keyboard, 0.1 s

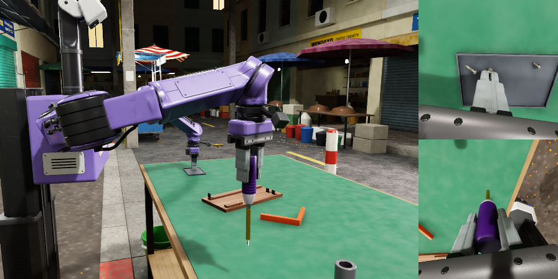R 87 185 688, -2 100 3, -74 0 -68, 31. L -86 428 1738, 0 100 0, 12 0 -99, 2. Base. Camera 1203, 0 15 99, 100 0 0

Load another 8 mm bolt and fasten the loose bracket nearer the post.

R> x10 L> r7 s2 x2
